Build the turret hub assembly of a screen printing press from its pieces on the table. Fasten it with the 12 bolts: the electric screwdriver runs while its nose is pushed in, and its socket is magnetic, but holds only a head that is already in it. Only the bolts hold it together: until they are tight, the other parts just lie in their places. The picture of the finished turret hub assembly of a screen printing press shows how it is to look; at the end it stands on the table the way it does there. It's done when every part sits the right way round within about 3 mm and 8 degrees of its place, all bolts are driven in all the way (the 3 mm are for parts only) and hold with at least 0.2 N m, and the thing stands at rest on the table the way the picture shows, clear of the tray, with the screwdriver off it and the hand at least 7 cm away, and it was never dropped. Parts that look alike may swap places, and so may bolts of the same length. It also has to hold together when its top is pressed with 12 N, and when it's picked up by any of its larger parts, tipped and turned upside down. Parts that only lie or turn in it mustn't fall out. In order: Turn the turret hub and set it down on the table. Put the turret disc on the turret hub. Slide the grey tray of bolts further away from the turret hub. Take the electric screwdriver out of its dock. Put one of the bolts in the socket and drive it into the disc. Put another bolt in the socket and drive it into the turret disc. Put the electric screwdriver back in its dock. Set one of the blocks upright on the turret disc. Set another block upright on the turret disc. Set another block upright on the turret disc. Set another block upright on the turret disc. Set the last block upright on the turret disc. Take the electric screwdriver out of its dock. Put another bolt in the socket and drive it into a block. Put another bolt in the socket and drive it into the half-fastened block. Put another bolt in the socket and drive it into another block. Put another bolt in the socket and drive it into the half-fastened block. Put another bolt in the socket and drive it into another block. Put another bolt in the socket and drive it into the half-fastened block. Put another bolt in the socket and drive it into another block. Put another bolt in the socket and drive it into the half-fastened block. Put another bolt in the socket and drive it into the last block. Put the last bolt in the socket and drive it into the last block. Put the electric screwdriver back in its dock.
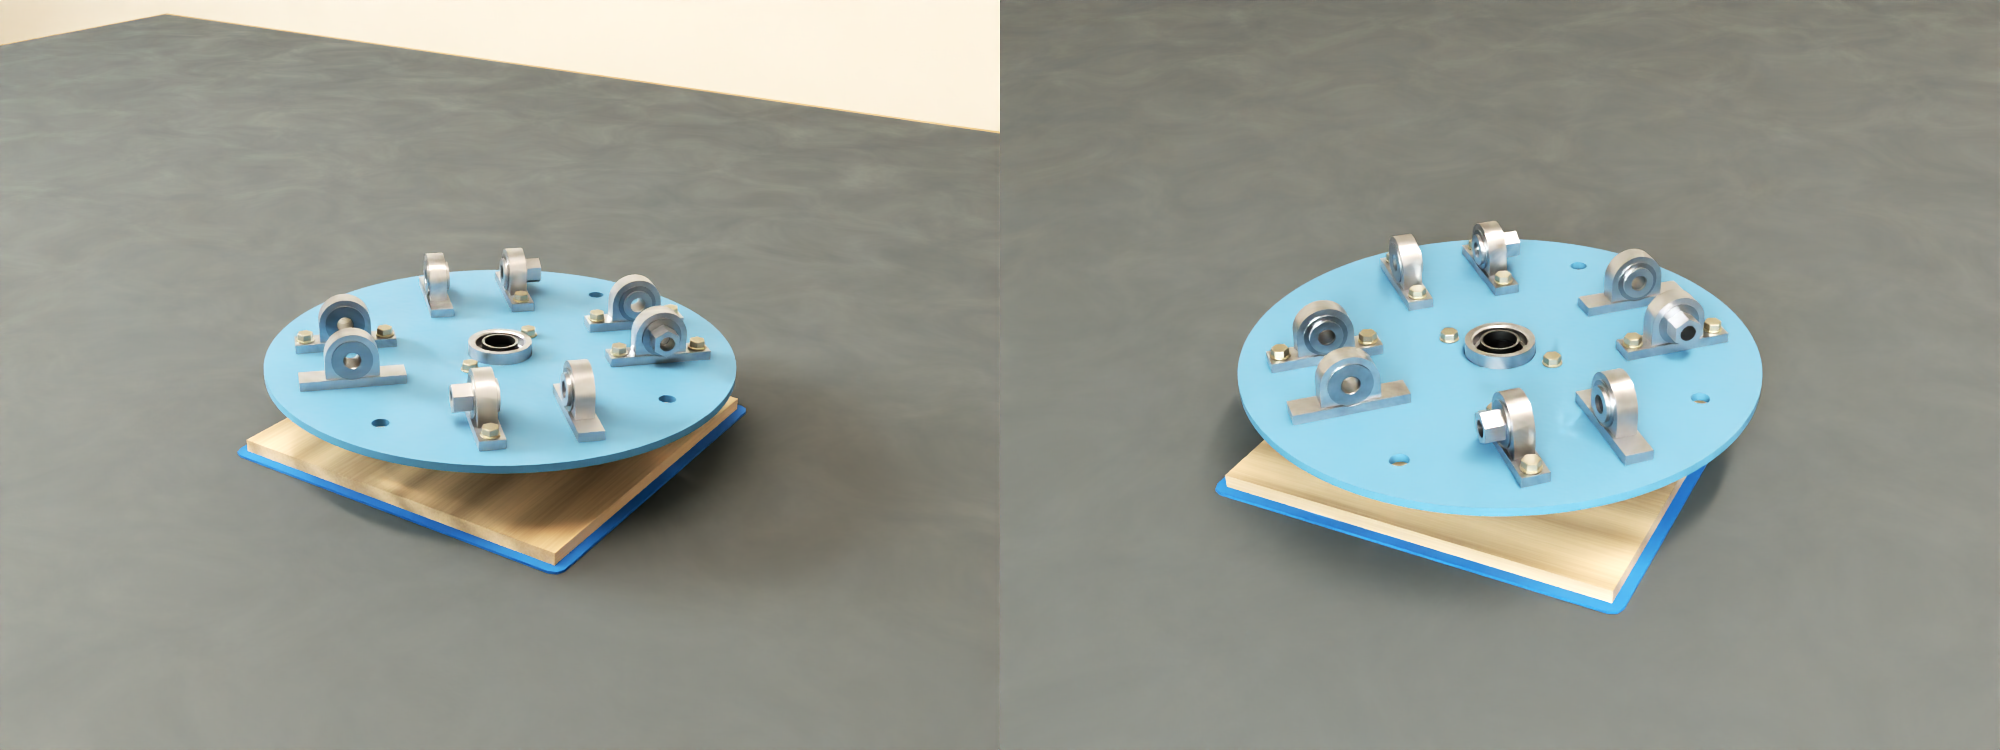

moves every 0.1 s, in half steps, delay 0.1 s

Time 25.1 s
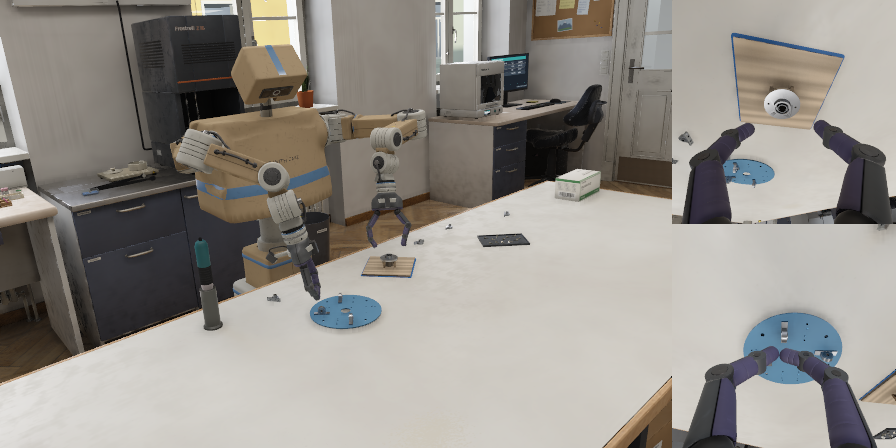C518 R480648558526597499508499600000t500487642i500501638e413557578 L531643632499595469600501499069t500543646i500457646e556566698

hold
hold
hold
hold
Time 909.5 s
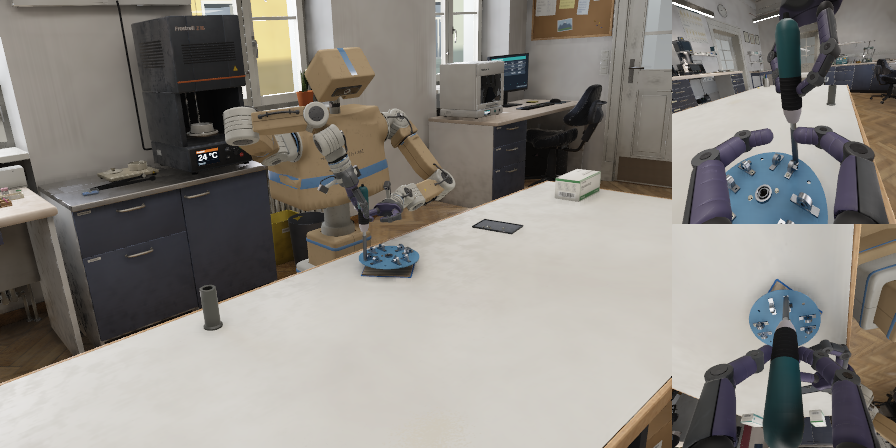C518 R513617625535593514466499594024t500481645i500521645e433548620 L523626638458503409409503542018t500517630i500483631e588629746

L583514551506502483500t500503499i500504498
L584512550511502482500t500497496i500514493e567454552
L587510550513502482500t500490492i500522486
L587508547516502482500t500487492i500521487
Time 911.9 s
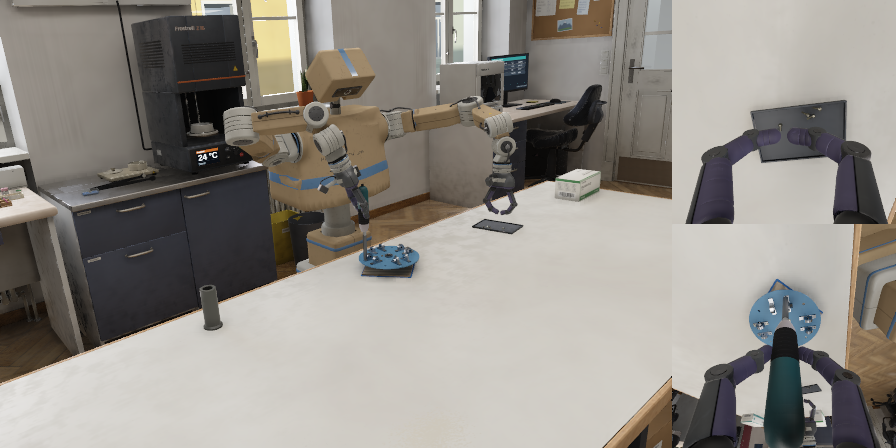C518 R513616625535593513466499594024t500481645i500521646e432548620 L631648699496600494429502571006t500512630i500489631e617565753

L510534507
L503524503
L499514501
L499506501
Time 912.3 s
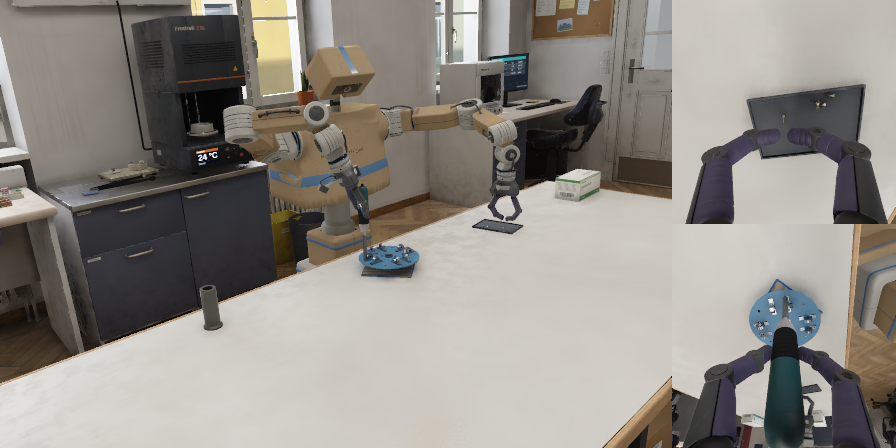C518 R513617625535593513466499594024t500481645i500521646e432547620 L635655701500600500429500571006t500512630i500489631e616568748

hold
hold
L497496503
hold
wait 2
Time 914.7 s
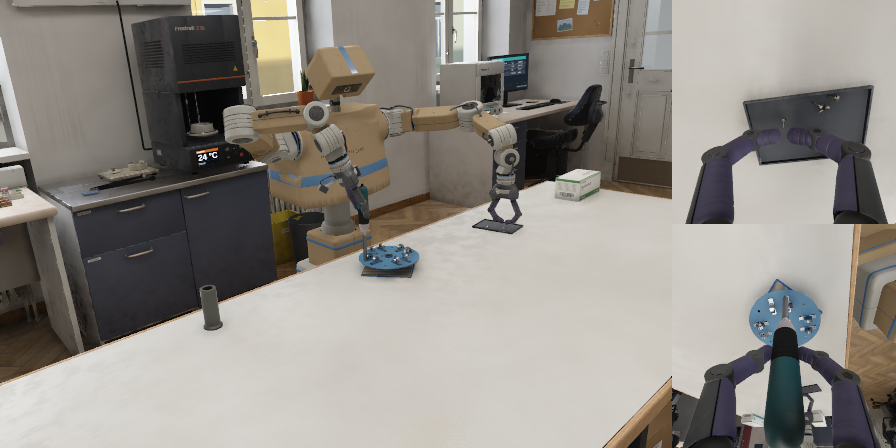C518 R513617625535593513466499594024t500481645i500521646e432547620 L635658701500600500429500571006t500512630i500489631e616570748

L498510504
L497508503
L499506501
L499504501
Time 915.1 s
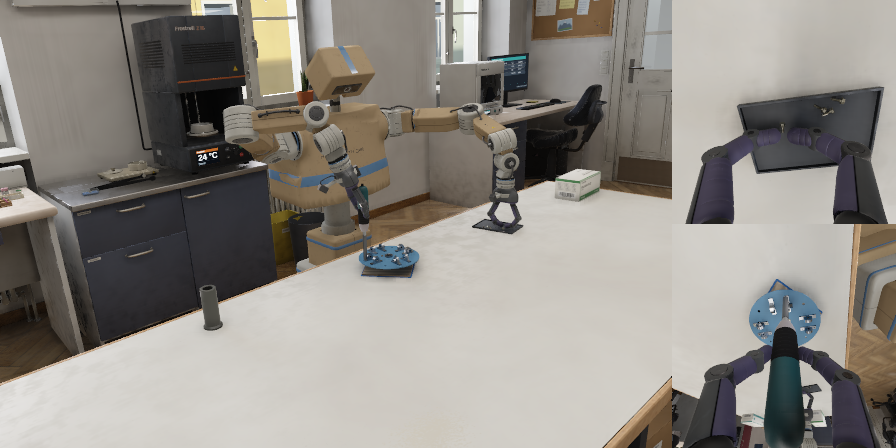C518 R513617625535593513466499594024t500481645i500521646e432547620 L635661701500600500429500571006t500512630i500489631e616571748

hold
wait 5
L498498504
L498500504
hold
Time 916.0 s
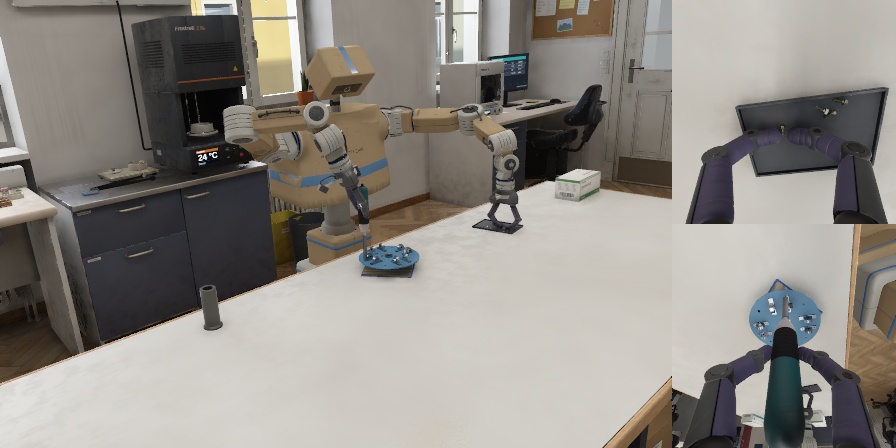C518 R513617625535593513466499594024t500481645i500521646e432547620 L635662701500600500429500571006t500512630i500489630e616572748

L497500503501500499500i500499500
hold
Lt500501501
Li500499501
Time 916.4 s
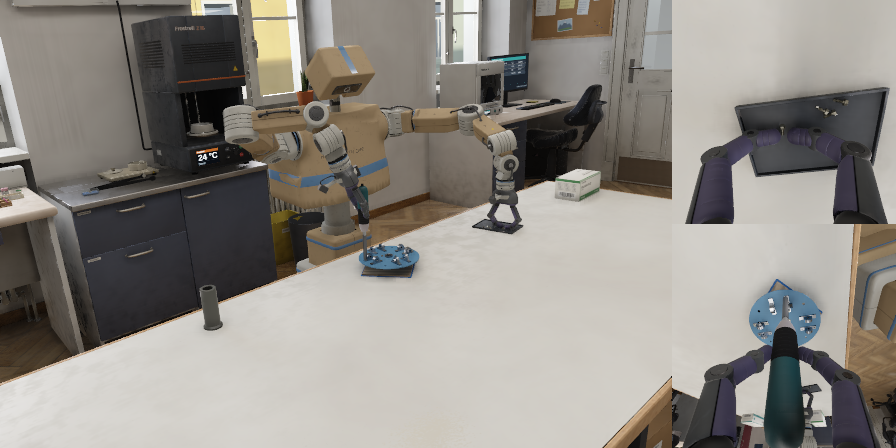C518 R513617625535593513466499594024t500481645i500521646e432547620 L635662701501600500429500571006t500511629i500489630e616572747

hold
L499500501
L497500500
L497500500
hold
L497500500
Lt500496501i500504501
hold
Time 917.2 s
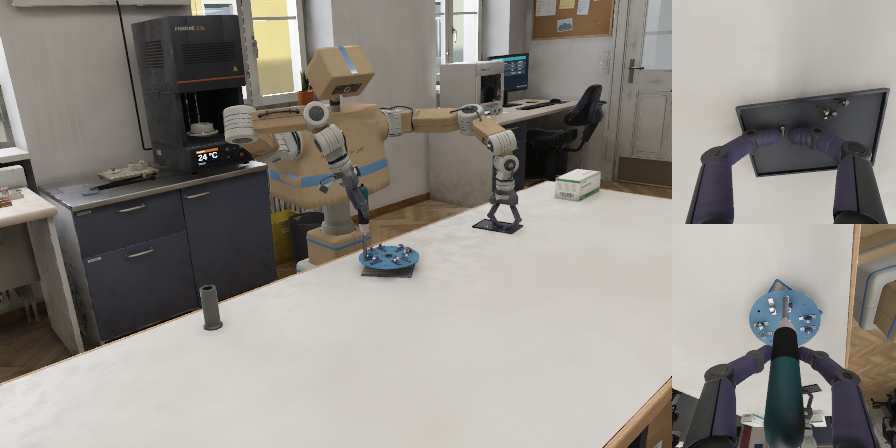C518 R513617625535593513466499594024t500481645i500521646e432547620 L635662701501600500429500571007t500512630i500489630e615572747

Lt500496500i500505500
L499502501t500496500i500505500
Lt500500499i500502499
Lt500498499i500504498
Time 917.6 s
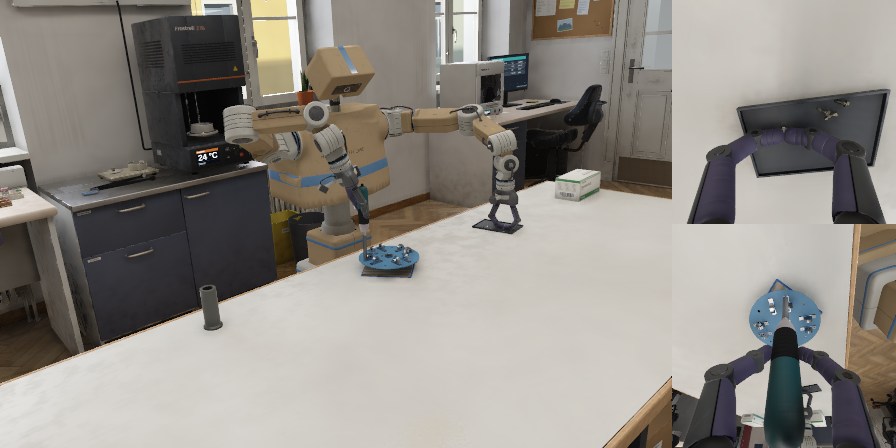C518 R513617625535593513466499594024t500481645i500521646e432547620 L635662701501600500429500571000t500507630i500493630e615572747

Lt500498498i500504497
L497498503i500504498
L497494503
L499490501
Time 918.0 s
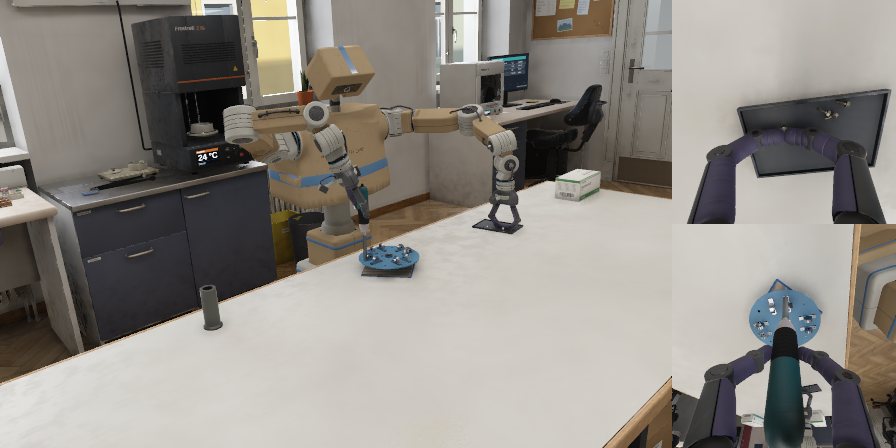C518 R513617625535593513466499594024t500481645i500521645e432547620 L635662701501600500429500571000t500508629i500493630e615572747

L499486501
L497484503
L497484503
L499488501
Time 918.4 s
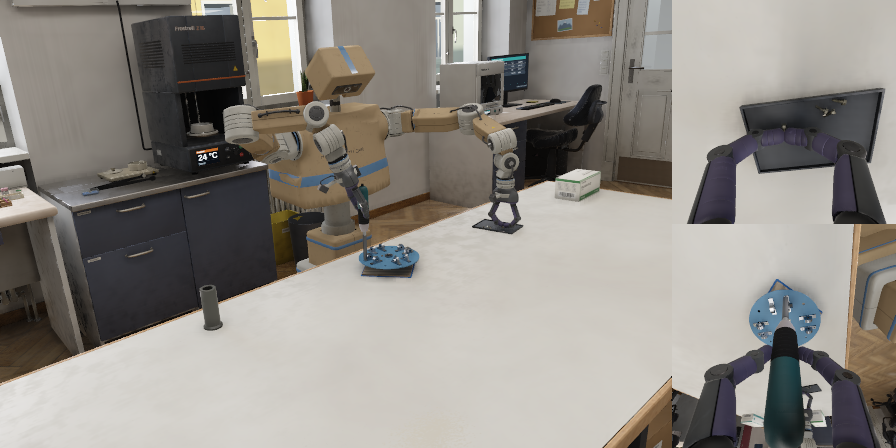C518 R513617625535593513466499594024t500481645i500521646e432547620 L635660701501600500429500571000t500508629i500494630e615571747

hold
Lt500498499
hold
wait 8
R500494503 L497492503
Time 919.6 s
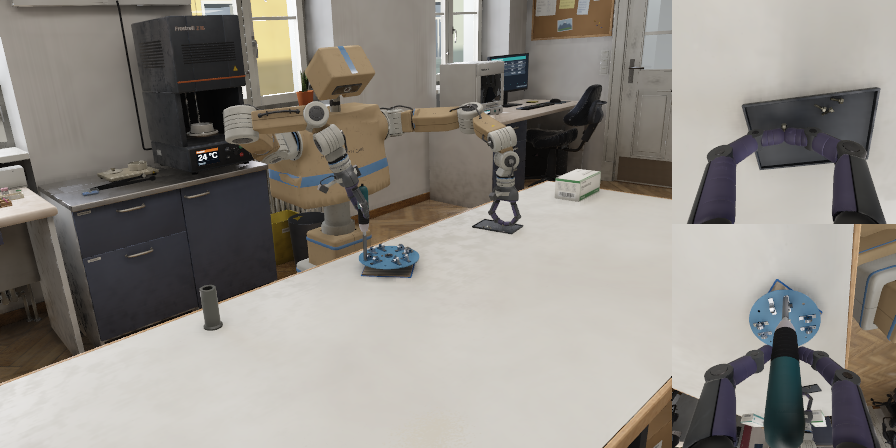C518 R513617625535593513466499594024t500481645i500521646e432547620 L635659700501600500429500571000t500508629i500494630e615570747

R499490501 L497486503497500500500
R499484501 L494478500496498501500
R498476504 L490474498494498503500e501484507
R501466504 L482474495491496502500
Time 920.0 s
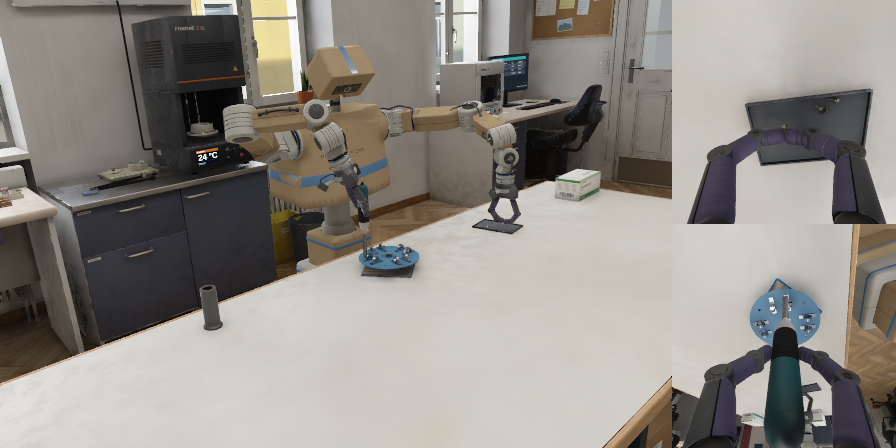C518 R513615625535593513466499594024t500481645i500521646e432547620 L634656700500600498429501570000t500508629i500494630e616569749

R504456504 L476478492487494504500
R511452509 L474484489483494505500
R519454515 L471490489481494506500
R533462521 L469490487481494506500
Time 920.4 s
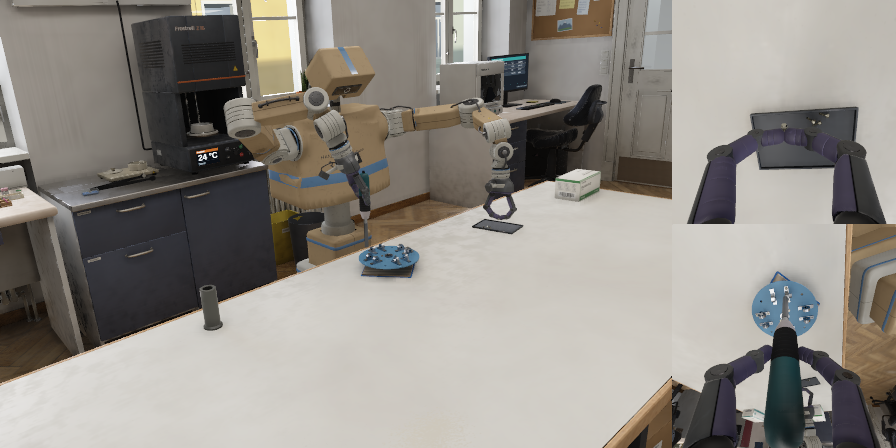C518 R515606626536593513466499594024t500481645i500521646e434543622 L629652697498599488426507567000t500508629i500494630e618567755

R544470524 L469490487481492506500
R551478529 L469492487481492506500
R553486533e556480511 L469492485481494506500
R557488535 L468492483480494508500
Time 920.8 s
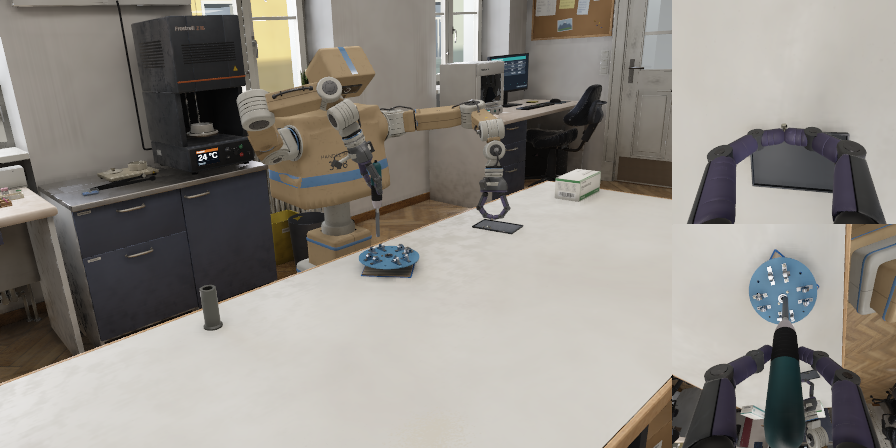C518 R526601632535593513466499594024t500481645i500521646e446537625 L622651693495596473422513561000t500508629i500494630e621570765

R555488533 L468492486480494508500
R557488535 L467494487480494508500
R558486536 L469492485480494508500i500504498
R557488535 L469492485481494509500
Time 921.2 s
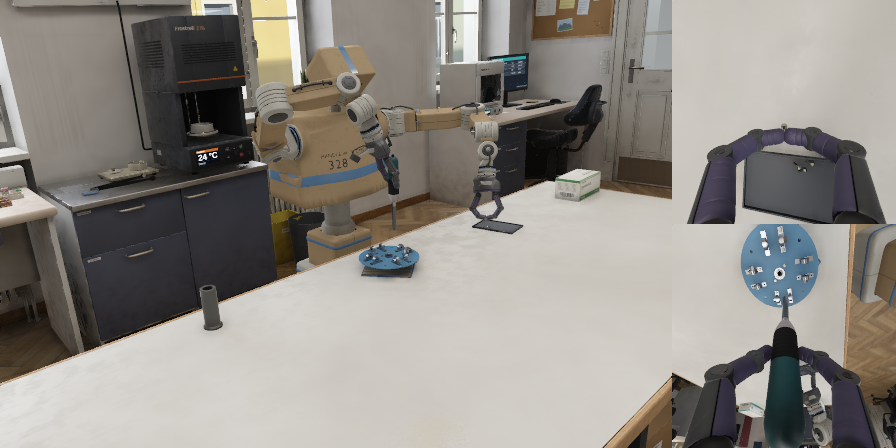C518 R538599638535593513466499594024t500481645i500521646e455535627 L616650690492591460418517555000t500507629i500494630e622572770

R555490533 L468492486481494509500
R554490535 L467492487481494506500
R554488535 L465492486480494508500e499512520
R550488530 L467492485481494509500
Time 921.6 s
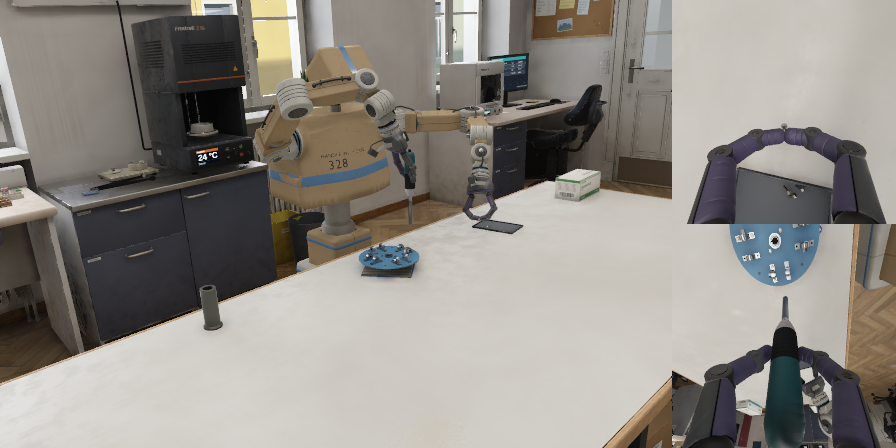C518 R550598646535593513466499594024t500481645i500521646e468534633 L609648686489585448415519549000t500508629i500494630e622576775

R547490527 L467492485481494509500
R542494524 L465494483481494509500
R536492518 L465490483481494509500
R525492512 L465490483481494509500
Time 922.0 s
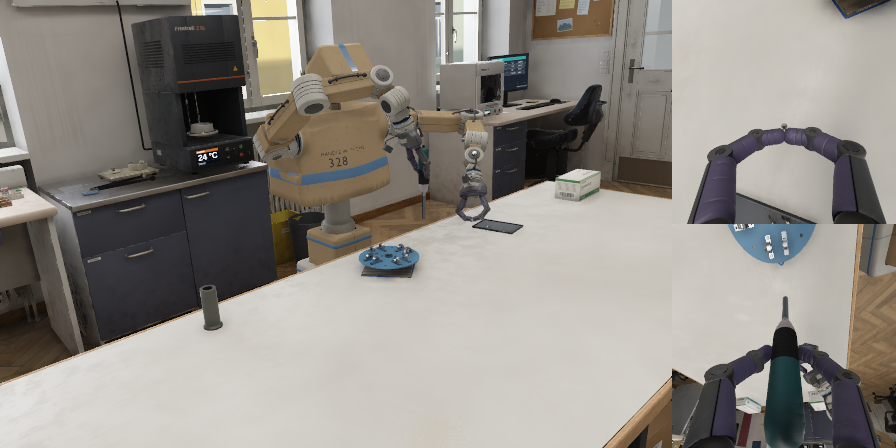C518 R561596651535593513466499594024t500481645i500521646e479532639 L602647682486576436411519542000t500508629i500494630e622579779

R515494510 L467490482481496509500
R508494506 L467492482481496509500
R503494503 L468492483481496509500
L469492485481496509500
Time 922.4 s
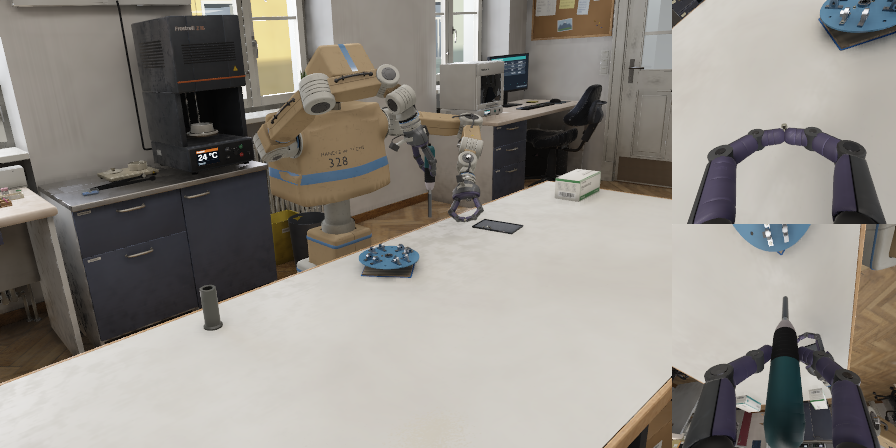C518 R565596653535593513466499594024t500481645i500521646e483533643 L596645678484566426409518536000t500508629i500494630e621584781

L468492486481496509500
L468492486480496511500
L467494485480496511500e497528500
L465494483480496511500
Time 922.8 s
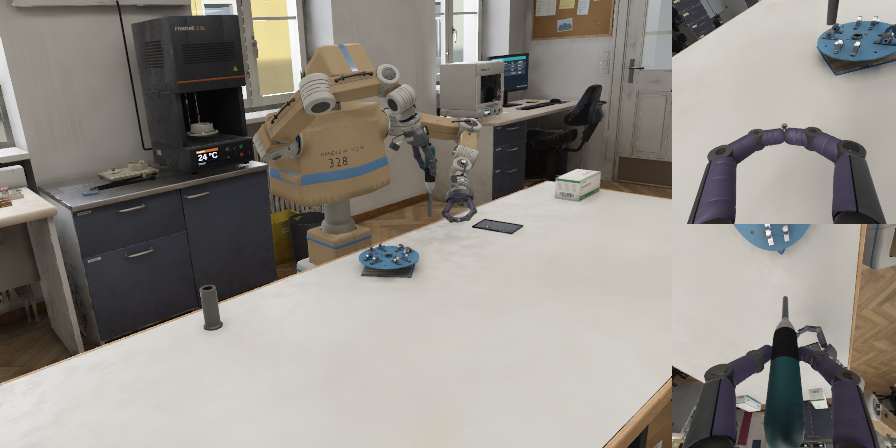C518 R565596653535593513466499594024t500481645i500521646e483533643 L590644674482554418406516531000t500507629i500494630e620589783

L465492483481496509500
L467490485481496509500
L467494485481498512500
L468494483481498512500
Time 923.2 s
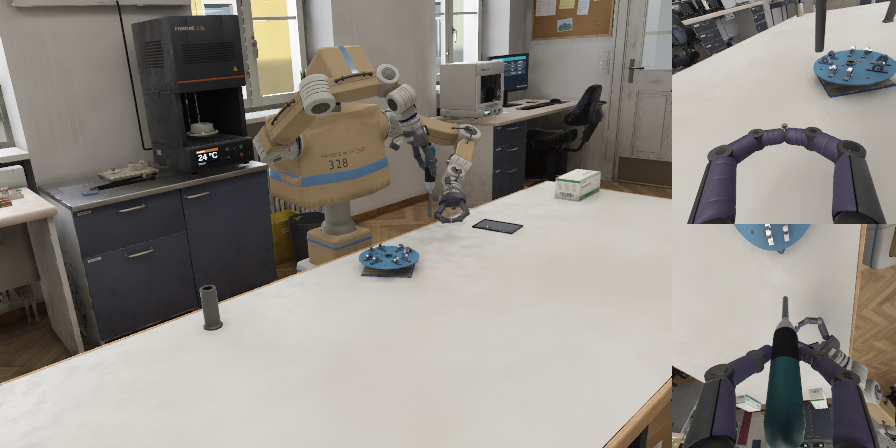C518 R565596653535593513466500594024t500481645i500521646e483533644 L583642670481541411404513526000t500507629i500494630e619595782

L468494483481498509500
L468494483481496509500
Ri500460477 L465494483481498512500
L465494483481498512500
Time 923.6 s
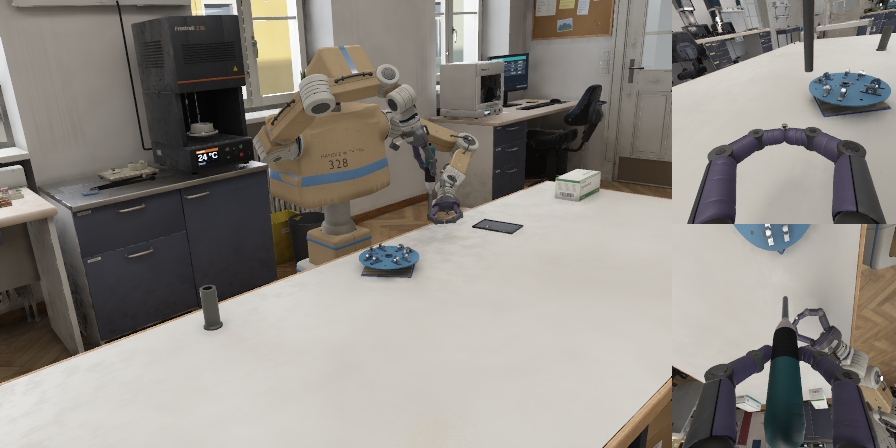C518 R565596653535593513466499594024t500481645i500521646e483533644 L577641666480527406403508523000t500507629i500494630e616603780

L468492483483498511500e482536478
L468492483483498511500
L468492480483498511500
L468494478483498511500i500504497
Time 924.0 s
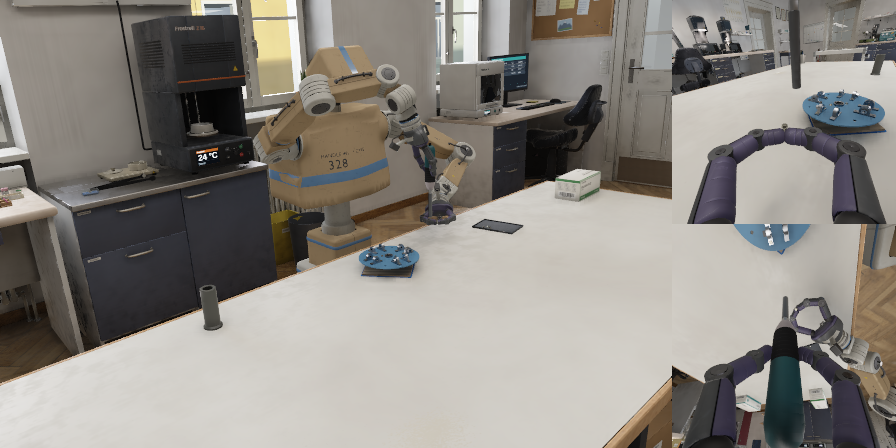C518 R565596653535593513466499594024t500481645i500521645e483533644 L570640663479513403402503521000t500507629i500494630e612612776

L471494478486500508500
L475494476488500505500
L483496475493498504500
L488498478
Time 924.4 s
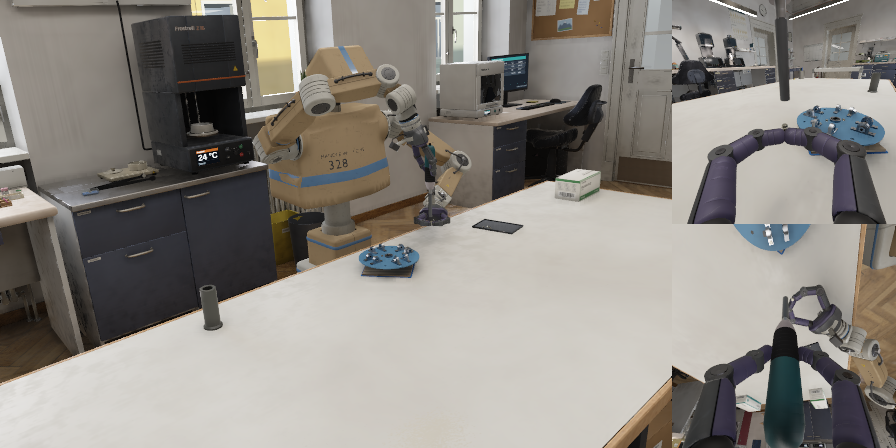C518 R565596653535593513466499594024t500481645i500521645e484533644 L565639657479502402402499521000t500507629i500494630e607619771

L492498483499500501500
L495498488
L495498494
L497496497
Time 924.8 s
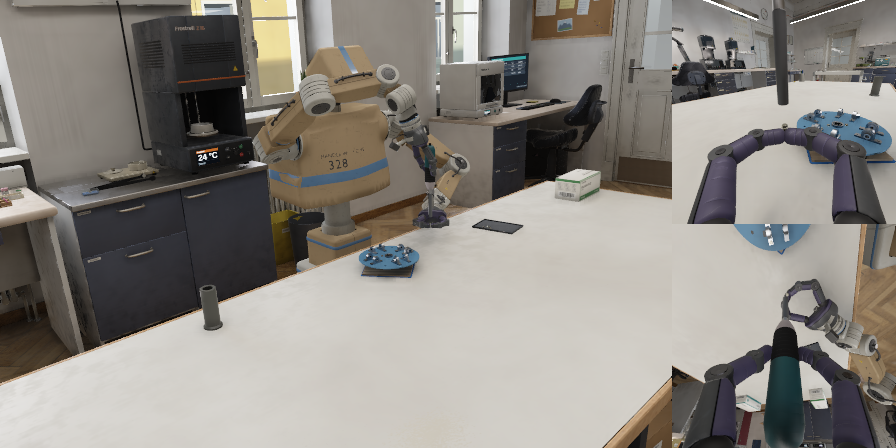C518 R565596653535593513466499594024t500481645i500521645e484533644 L564639654479500402402498521000t500507629i500494630e605621768

hold
hold
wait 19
L497494500500500497500
L496484501499500493500e507488493
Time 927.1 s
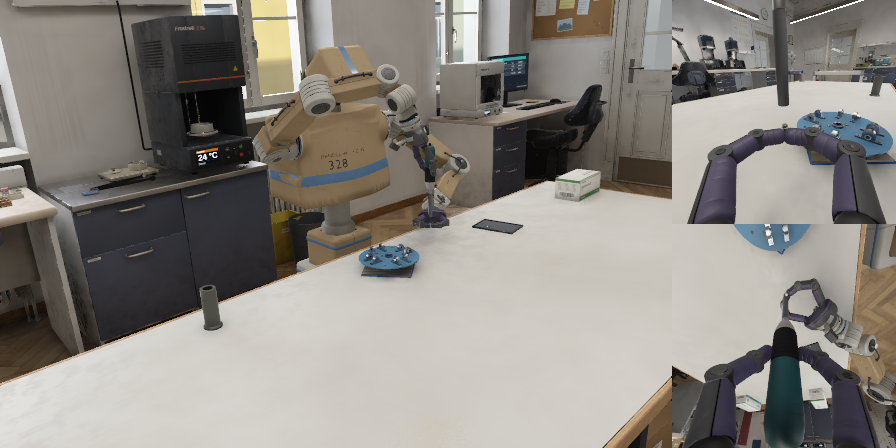C518 R565596653535593513466499594024t500481645i500521645e484533644 L564639654479500402402498521000t500507629i500494630e605621767

L496478501496500487500
L497480500495500477500
L499484499494500470500
L500484500491500464500
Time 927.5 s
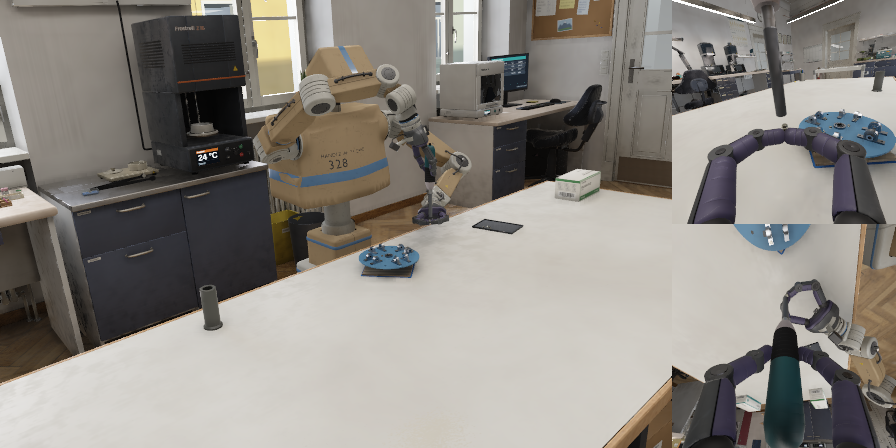C518 R565596653535593513466500594024t500481645i500521645e484533644 L564636653480500402402509520000t500507629i500494630e606619767

L500488500493500469500
L499494501496500484500
L497496500499500496500
hold
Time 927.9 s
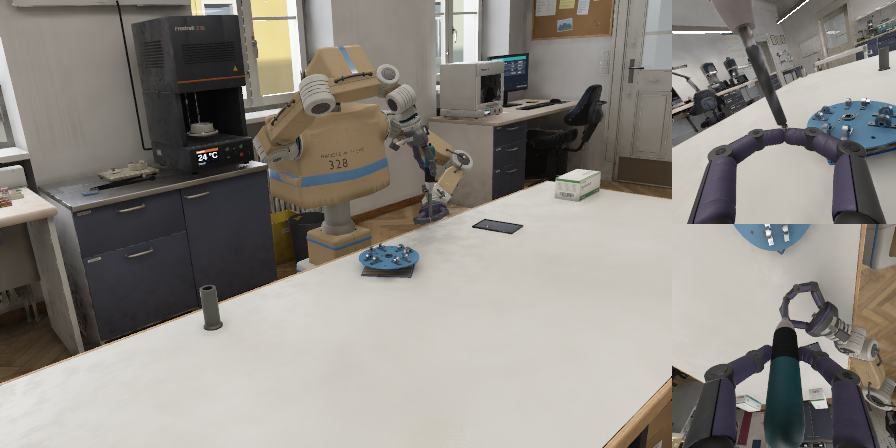C518 R565596653535593513466499594024t500481645i500521645e484533644 L564634653480500402406529519000t500507629i500494630e607617766

hold
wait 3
L499496501499500493500
L500494500498500486500
L500492500496500487500
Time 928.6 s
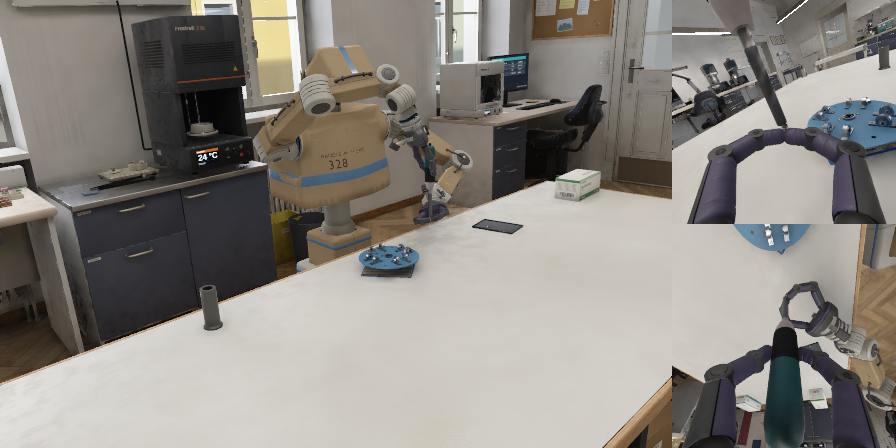C518 R565596653535593513466499594024t500481645i500521645e484533644 L564634653480500402407531519000t500507629i500494630e607617766

hold
L499494499
L500496497
L501496499t500498500
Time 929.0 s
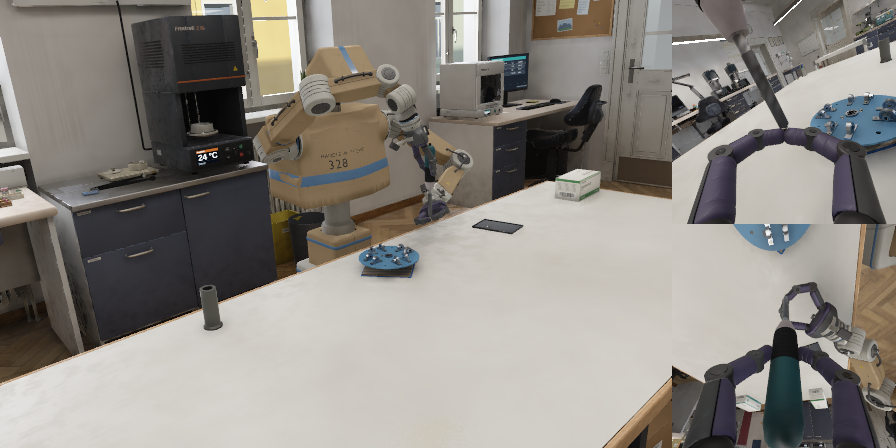C518 R565596653535593513466499594024t500481645i500521645e483533644 L564633653480500402409536519000t500507629i500494630e607617766

L500496500501500501500
L499496501504500513500
L496498501507500529500
L494498503507500537500i500505497e499502499
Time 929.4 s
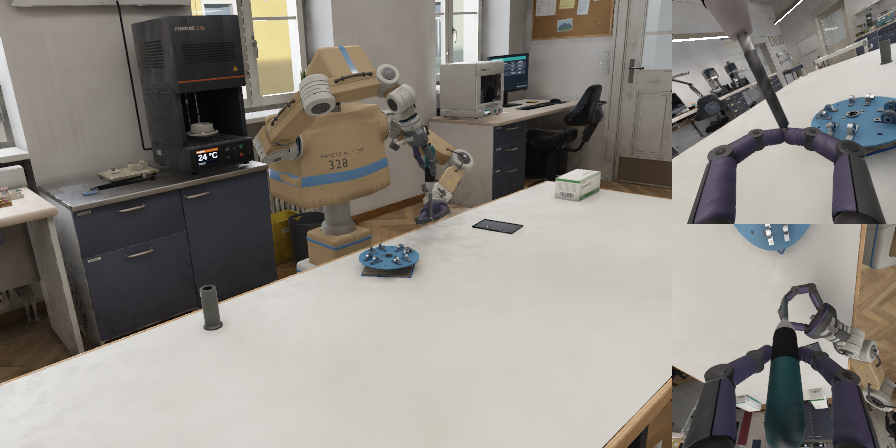C518 R565596653535593513466500594024t500481645i500521645e483533644 L565633653480500402407532519000t500507630i500494630e608617766

L491498502508500539500
L493498501509500536500
L493498501509500536500
L493496501507500531500
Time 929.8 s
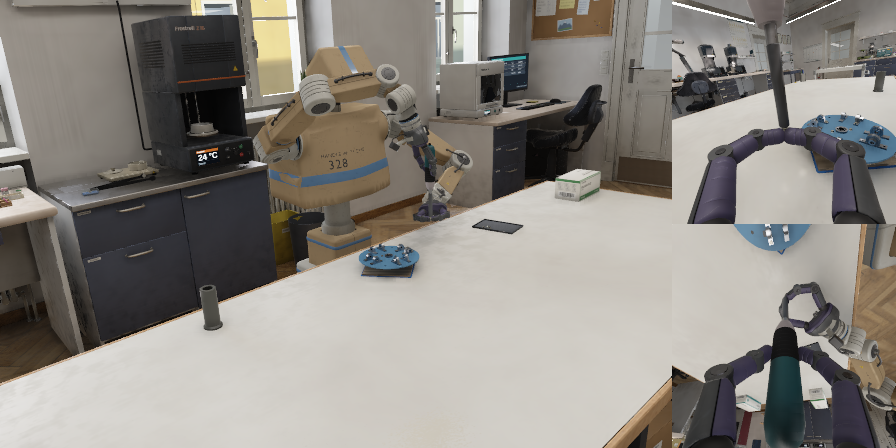C518 R565596653535593513466500594024t500481645i500521645e483533644 L564633653480501402402504520000t500507630i500494630e607618767

L494496503505500523500t500498499
L499496501499500501500
L500496500495500480500
L499494501497500479500
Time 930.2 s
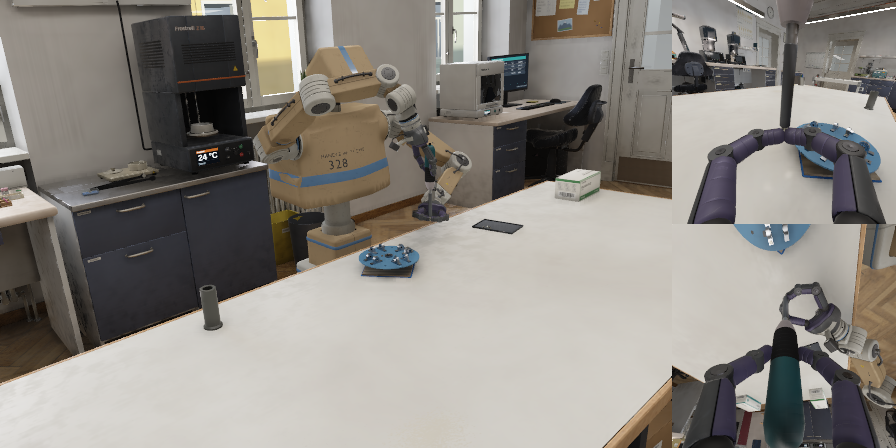C518 R565596653535593513466499594024t500481645i500521645e483533644 L564633653480500402403489520000t500507630i500494630e606619767

L499492501
L497490500
hold
L497492500
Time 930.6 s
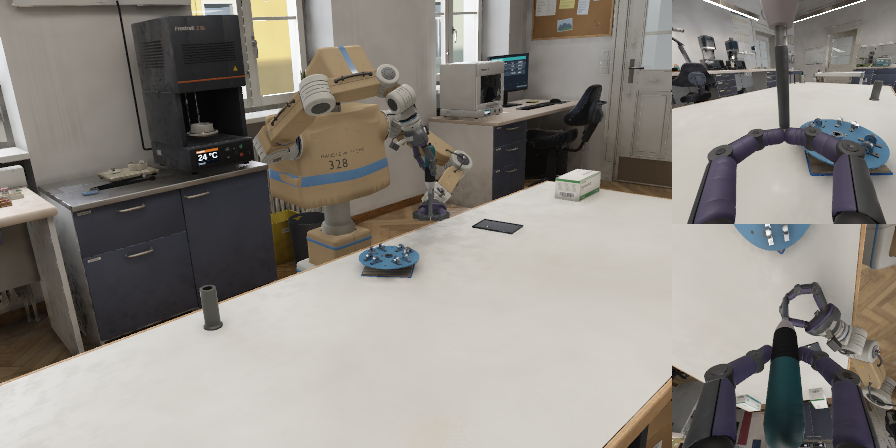C518 R565596653535593513466499594024t500481645i500521645e483533644 L564633653480501402402498520000t500507630i500494630e607618767

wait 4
Lt500497498i500506496
L497496500t500494496i500511493
L497498500t500492494i500514490
hold
L499498501t500491495
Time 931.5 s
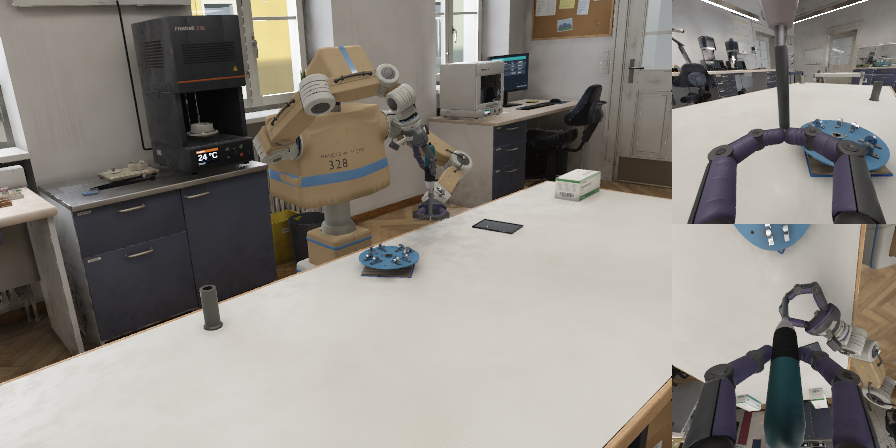C518 R565595653535593513466500594024t500481645i500521645e483533644 L564632653480501402402498520000t500507630i500494630e607618767

hold
Li500515490
hold
R496498501500504500500
R496498501500520500500 Li500515489
R497498503500536500500 Lt500491494
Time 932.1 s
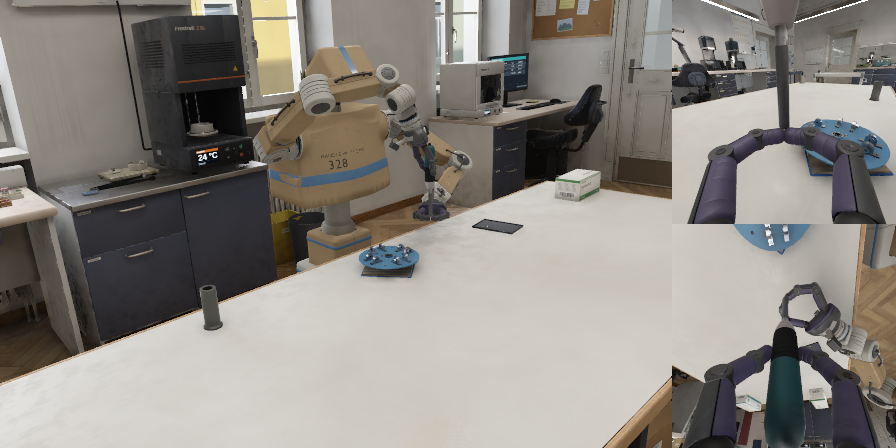C518 R565596653536593513467500595024t500481645i500521645e483533644 L564633653480501402402498520000t500507630i500494631e607618767

R497498503500542500500 L496496501
R497498503500544500500
R497498503500544500500e508494514
R497498503500544500500e509488522
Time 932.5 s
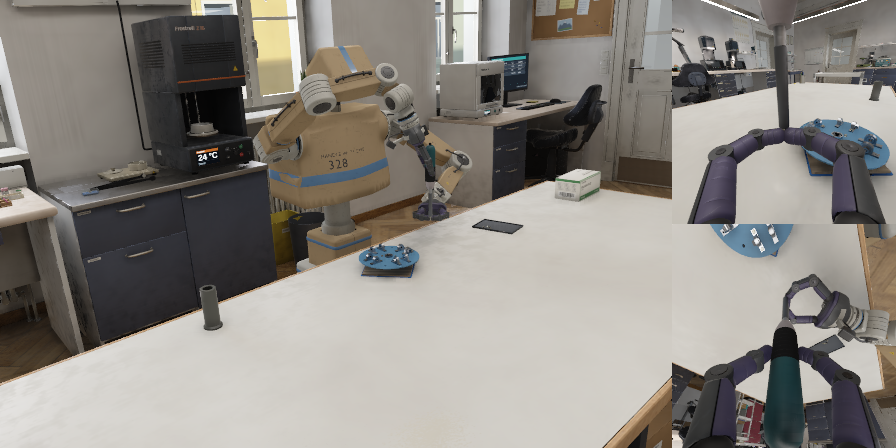C518 R565596653538593502496499600024t500481645i500521645e484533645 L564633653480501402402498520000t500507630i500494631e607618767

R497498503500544500500e510486526
R497498503500540500500
R497498500499526499500
R497498500499506499500
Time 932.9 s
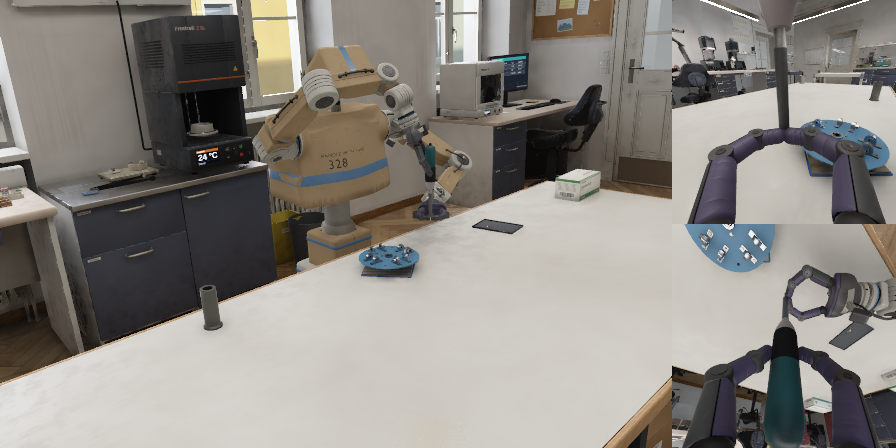C518 R565596653536593490528499596024t500481645i500521645e486530650 L564632653480500402402498520000t500507630i500494631e607618767

R497496500500482500500
R497496500500464500500 L497498500
R496496498500456500500
R494496500500456500500
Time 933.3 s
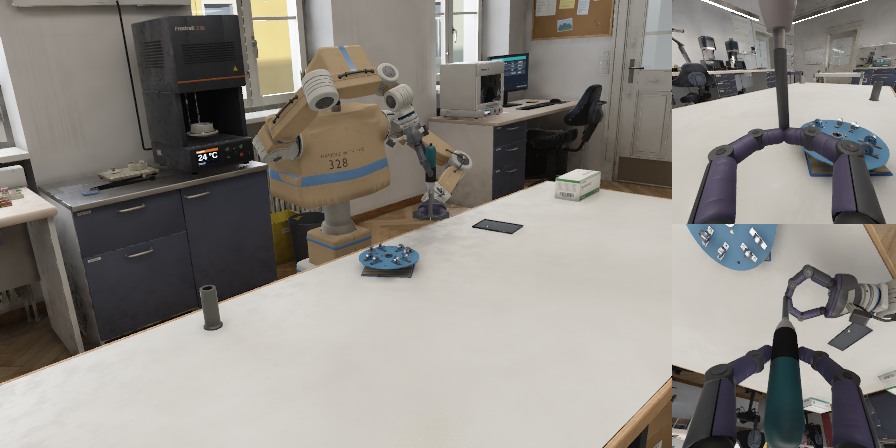C518 R565596653537593493519500598024t500481645i500521645e485531648 L564633653480501402402498520000t500507630i500494631e607618767

R497496500501456499500
R497496500501454499500
R496496498500454500500
R497496500500456500500
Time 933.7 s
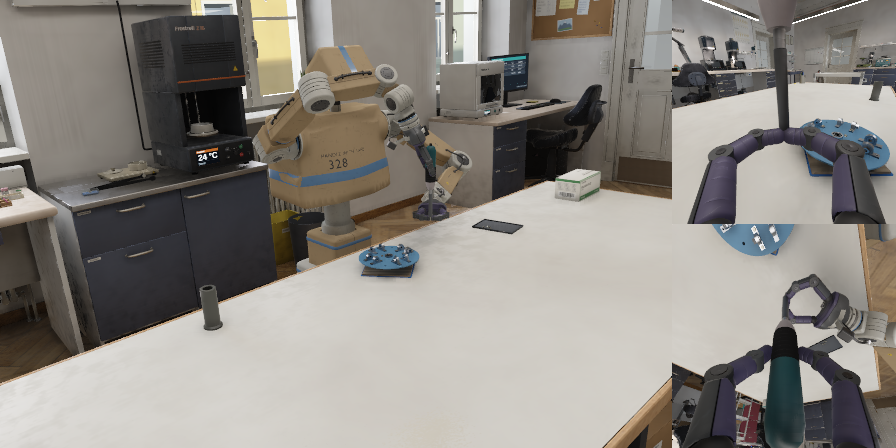C518 R565596653537593506485499599024t500481645i500521646e483532645 L564633653480501402402498520000t500507630i500494631e607618767

R497496500500456500500
R497496500500456500500
R497494500499456499500
R497494500499458499500
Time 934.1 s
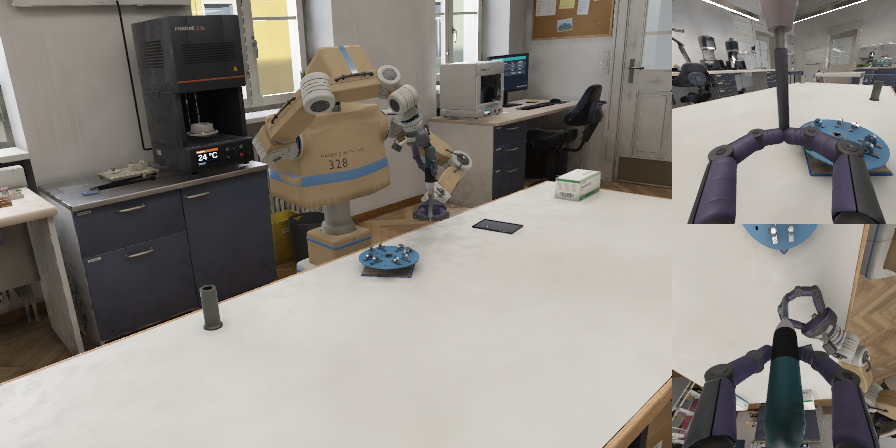C518 R565596653533593518453499588024t500481645i500521646e484532646 L564633653480501402402498520000t500507630i500494631e607618767

R497496500501474499500
hold
hold
hold
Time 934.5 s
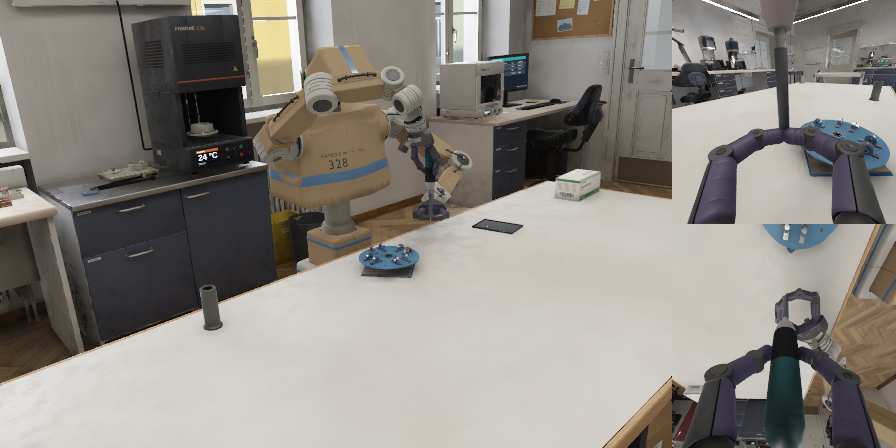C518 R565596653529592525436499577024t500481645i500521646e486533647 L564633653480501402402498520000t500506630i500494631e607618767

hold
Lt500493495i500513490
Lt500495497i500510493
Lt500497498i500508495
L499500501t500498499i500506496
L499504501t500499499i500505497
